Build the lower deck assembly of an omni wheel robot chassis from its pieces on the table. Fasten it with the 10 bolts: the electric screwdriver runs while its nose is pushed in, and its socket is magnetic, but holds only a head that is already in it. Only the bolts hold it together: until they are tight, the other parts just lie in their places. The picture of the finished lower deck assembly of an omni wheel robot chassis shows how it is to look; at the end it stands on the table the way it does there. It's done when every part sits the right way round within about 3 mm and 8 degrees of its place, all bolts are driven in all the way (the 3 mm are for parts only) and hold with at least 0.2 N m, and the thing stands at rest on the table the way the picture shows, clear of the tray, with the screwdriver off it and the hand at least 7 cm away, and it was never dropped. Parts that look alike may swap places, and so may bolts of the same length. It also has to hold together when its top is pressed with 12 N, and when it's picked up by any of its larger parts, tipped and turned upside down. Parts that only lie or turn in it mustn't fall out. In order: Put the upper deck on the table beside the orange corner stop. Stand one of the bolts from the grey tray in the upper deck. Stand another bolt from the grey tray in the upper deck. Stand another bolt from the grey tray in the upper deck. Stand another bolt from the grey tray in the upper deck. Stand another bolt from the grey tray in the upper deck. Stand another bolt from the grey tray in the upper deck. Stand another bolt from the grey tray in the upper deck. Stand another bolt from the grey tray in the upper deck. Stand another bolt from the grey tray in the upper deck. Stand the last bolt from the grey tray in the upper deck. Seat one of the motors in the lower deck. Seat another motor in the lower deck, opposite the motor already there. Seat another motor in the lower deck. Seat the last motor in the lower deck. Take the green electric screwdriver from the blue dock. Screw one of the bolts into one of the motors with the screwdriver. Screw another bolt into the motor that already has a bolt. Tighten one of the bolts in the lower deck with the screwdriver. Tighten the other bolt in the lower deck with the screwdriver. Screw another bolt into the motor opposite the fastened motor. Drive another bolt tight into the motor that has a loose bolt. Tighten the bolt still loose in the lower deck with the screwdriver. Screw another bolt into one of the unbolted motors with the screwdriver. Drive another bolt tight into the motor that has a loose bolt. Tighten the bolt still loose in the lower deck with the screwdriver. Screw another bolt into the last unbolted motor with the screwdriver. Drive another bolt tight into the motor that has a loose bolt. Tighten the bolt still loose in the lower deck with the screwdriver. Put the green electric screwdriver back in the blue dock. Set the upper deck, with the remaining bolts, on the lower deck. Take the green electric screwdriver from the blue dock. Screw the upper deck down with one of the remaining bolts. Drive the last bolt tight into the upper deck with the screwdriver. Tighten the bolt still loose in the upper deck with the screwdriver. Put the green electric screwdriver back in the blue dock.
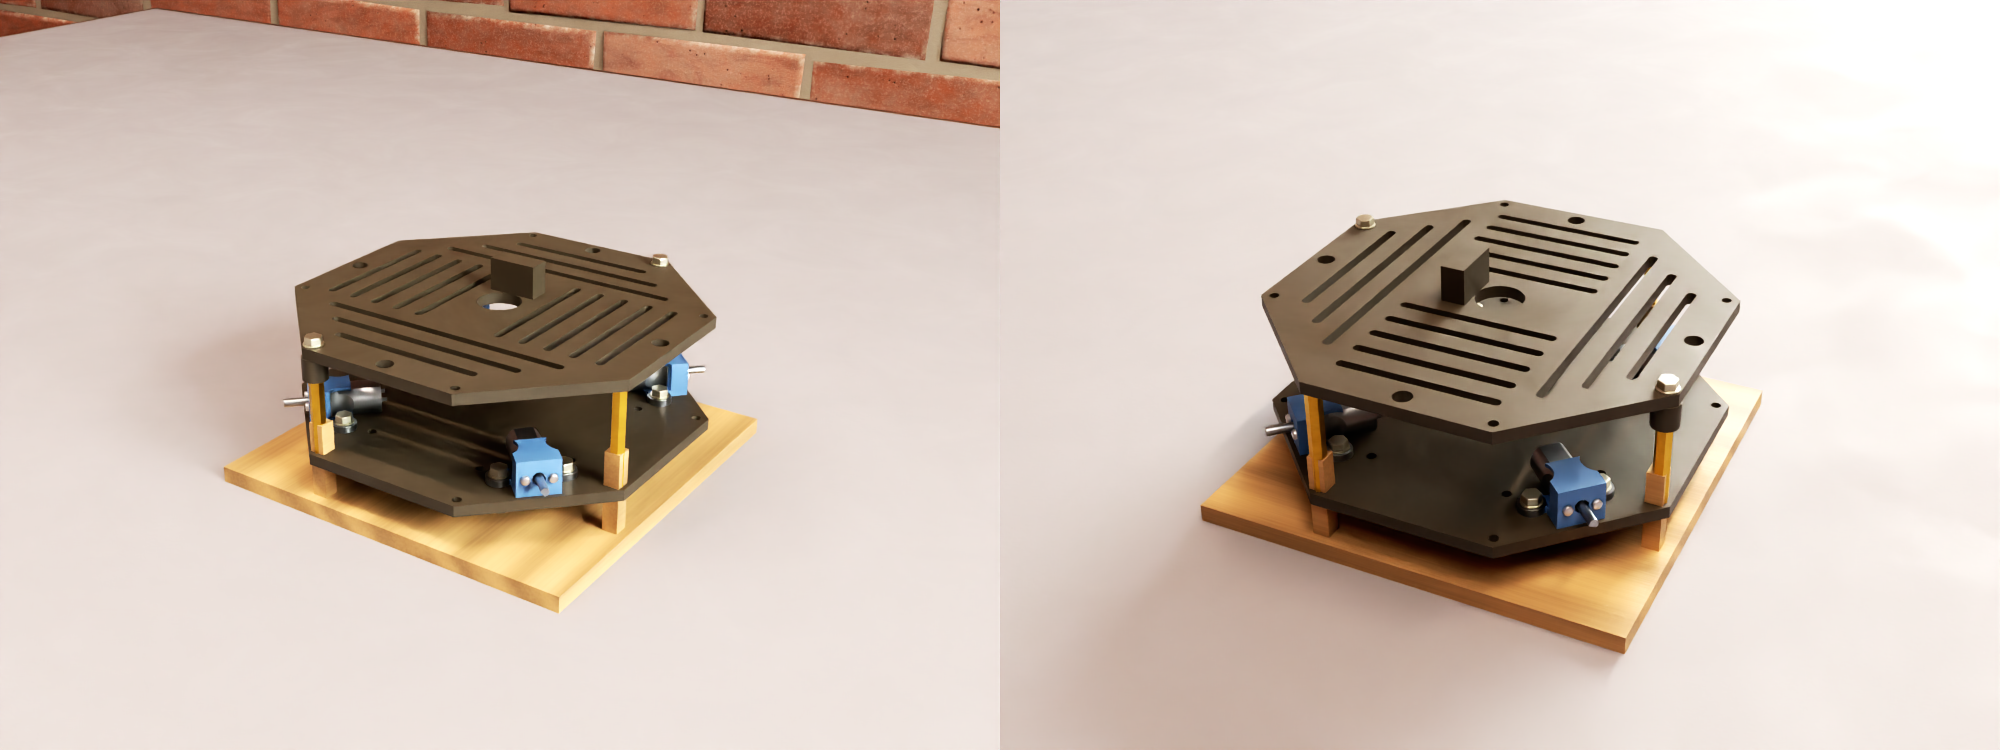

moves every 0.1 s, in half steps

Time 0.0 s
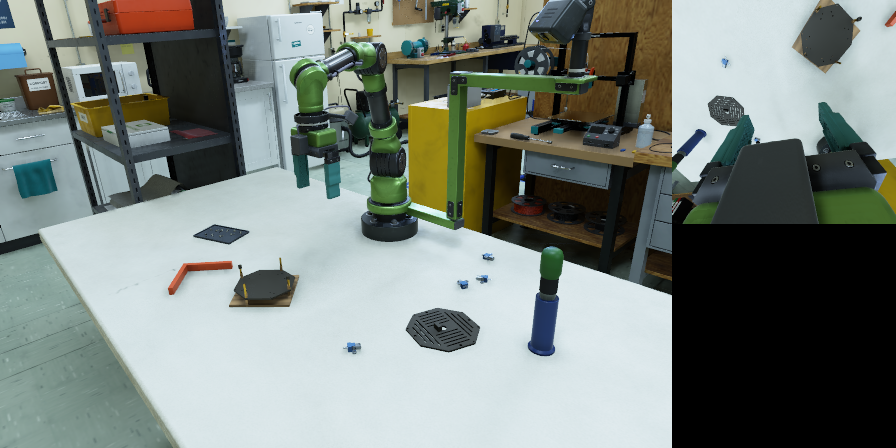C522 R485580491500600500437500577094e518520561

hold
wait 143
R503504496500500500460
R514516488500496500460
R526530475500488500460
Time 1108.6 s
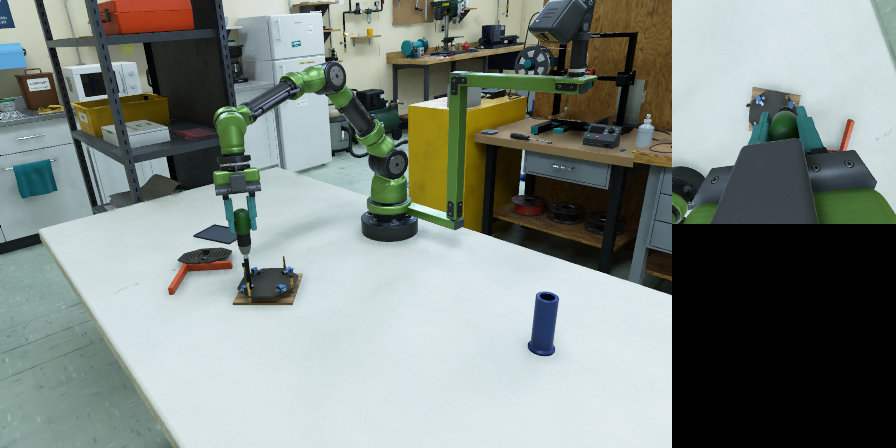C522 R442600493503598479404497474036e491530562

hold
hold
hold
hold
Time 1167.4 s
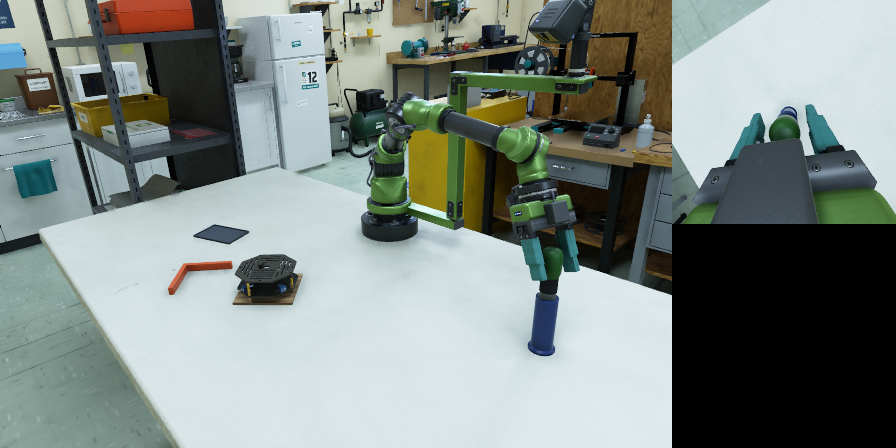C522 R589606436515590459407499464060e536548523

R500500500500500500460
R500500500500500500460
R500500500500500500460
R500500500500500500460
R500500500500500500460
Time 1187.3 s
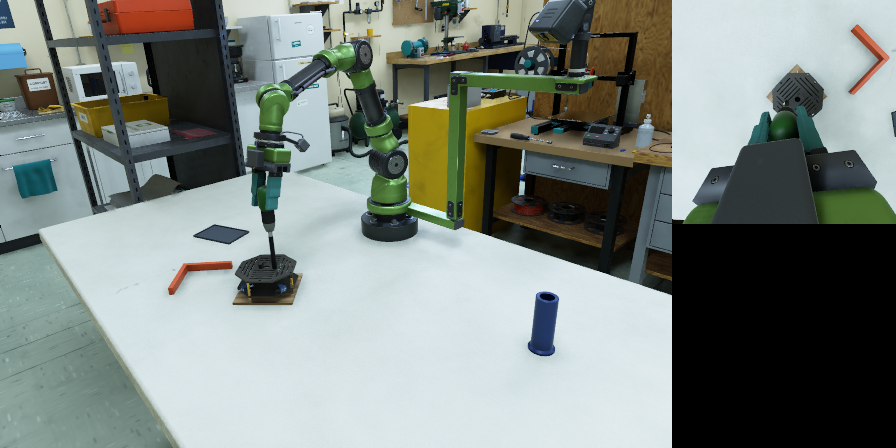C522 R454590501483597480424500565036e509518573

R514500498
hold
R502498500
hold
hold
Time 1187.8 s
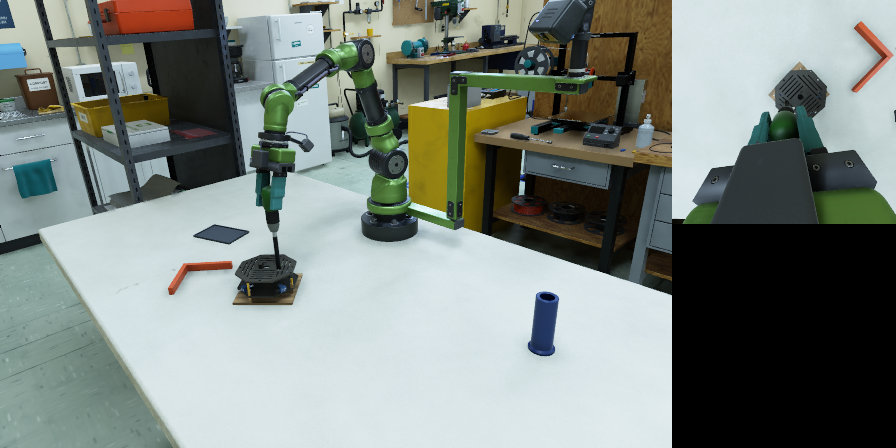C522 R456591501483597480424500565036e511518573

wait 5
R500506500
R500514500
R500514500
R500512502
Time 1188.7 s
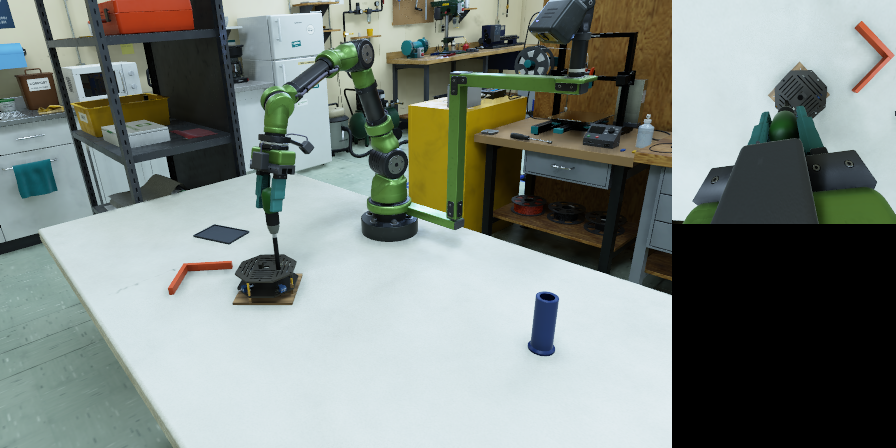C522 R456592501483597480424500565036e510518573

R502510502
hold
hold
hold
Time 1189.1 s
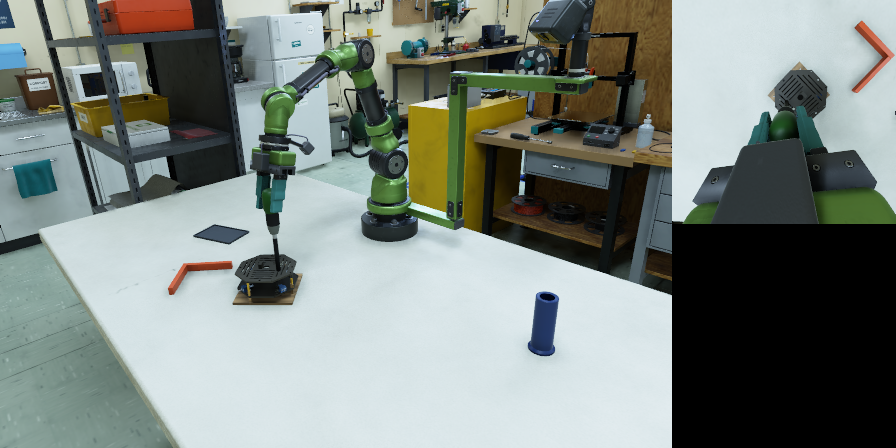C522 R456592501483597480424500565036e510518573

hold
hold
hold
hold
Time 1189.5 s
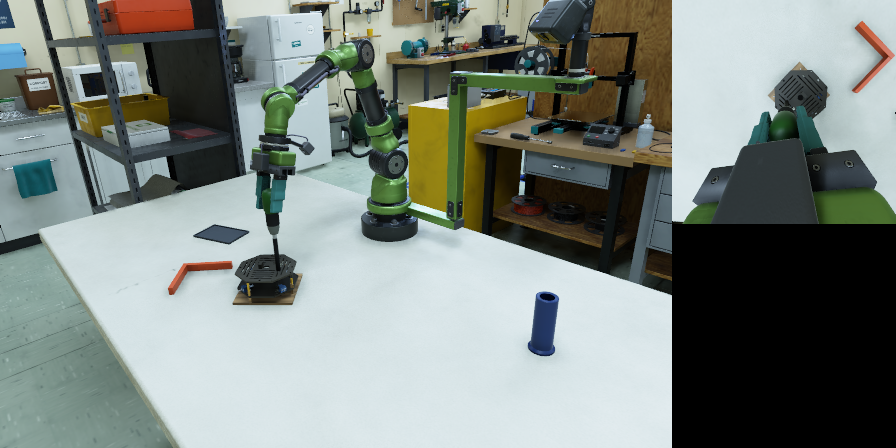C522 R456592501483596480424500565036e510518573

R500500500
R500480500
R500466500
R500466500
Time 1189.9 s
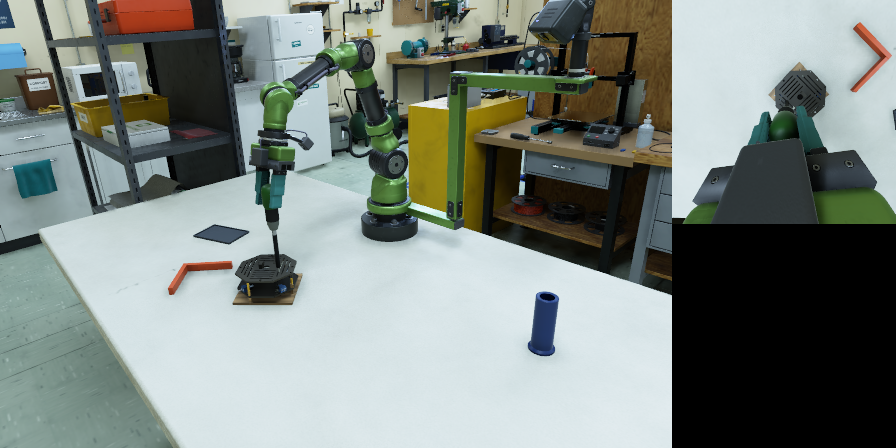C522 R456589501483597480424500565036e511518574

hold
hold
R500498500
hold
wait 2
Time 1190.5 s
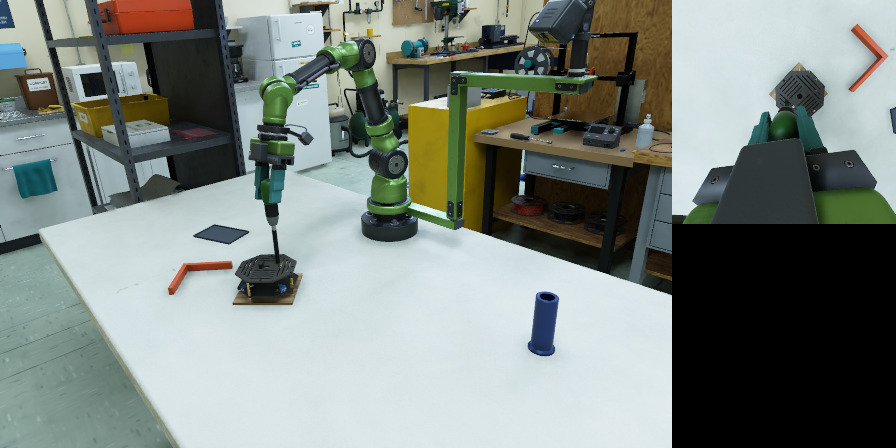C522 R456587501483597480424500565036e511518574

hold
hold
hold
hold
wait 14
